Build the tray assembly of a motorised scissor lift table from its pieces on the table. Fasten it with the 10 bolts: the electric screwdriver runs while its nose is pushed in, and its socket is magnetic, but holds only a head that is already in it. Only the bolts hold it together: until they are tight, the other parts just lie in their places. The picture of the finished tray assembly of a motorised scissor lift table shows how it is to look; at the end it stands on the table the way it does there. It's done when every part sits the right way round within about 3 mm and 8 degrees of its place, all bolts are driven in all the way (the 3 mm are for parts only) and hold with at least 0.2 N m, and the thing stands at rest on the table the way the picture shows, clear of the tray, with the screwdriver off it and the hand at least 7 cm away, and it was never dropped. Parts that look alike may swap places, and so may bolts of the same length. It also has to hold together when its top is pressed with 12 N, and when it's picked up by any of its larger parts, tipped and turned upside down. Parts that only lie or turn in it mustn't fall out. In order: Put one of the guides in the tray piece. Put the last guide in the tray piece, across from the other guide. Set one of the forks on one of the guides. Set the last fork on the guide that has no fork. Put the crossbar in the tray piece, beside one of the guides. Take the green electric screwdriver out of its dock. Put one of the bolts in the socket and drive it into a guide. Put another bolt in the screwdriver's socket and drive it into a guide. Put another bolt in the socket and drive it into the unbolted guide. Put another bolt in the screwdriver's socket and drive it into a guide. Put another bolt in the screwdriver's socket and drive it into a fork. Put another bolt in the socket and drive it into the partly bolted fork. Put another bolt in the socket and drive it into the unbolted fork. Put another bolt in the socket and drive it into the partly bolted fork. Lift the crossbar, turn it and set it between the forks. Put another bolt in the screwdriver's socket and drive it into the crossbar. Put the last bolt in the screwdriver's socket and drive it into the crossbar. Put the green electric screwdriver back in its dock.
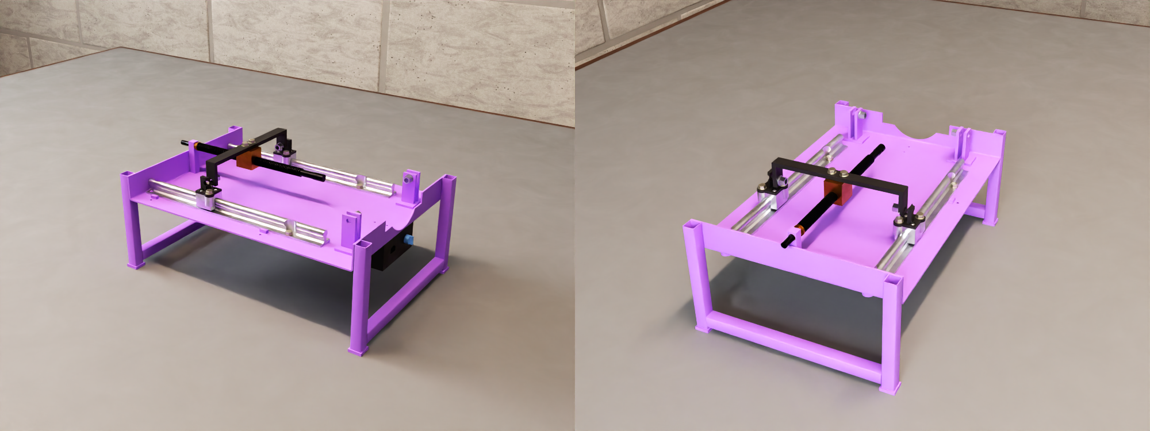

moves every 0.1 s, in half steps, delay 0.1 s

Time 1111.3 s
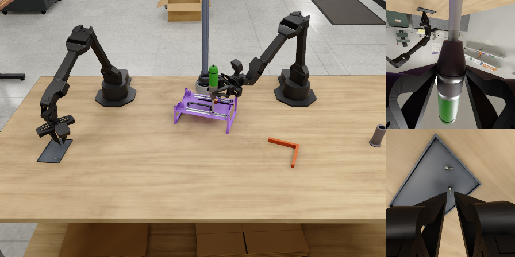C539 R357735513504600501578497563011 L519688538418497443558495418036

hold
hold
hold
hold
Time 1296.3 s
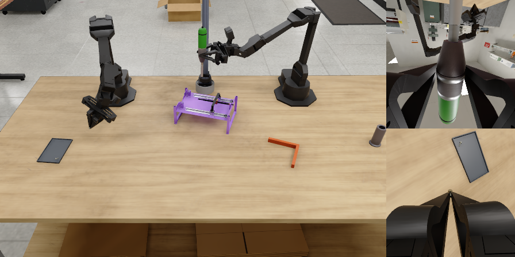C539 R396714517451586487420462547002 L505664578404493472529496404036

R634442503453454524500
R636442509451452518500
R637442515450450512500
R637444523452450506500
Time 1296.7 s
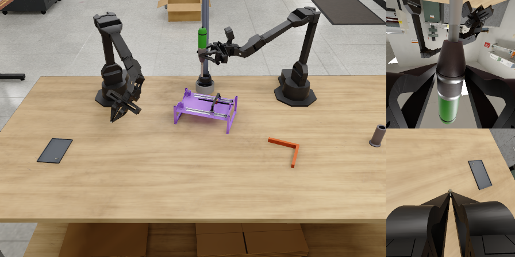C539 R417708519447572455416460536002 L505664578404493472529496404036

R637444529454450500500
R635446539456450496500
R634448547458450491500
R630450558460450487500
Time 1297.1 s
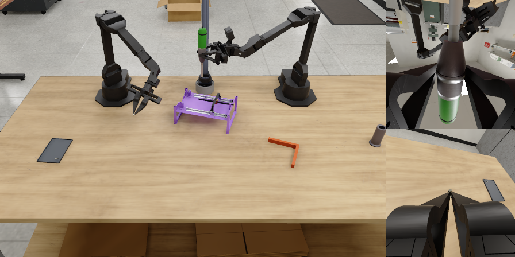C539 R439702524462558428408467521002 L505664578404493472529496404036

R628450568463450485500
R627452576465448481500
R623456584467448479500
R617462590471446477500
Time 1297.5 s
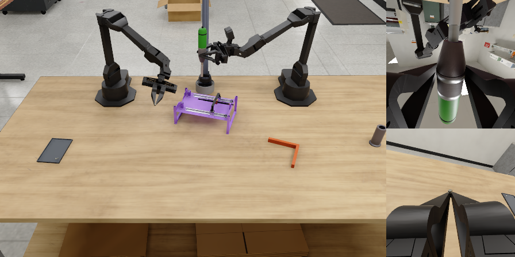C539 R460697535488544411403476501002 L505664578404493472529496404036

R609466598473446477500
R602470607477446475500
R596474615481446473500
R590484621485446474500
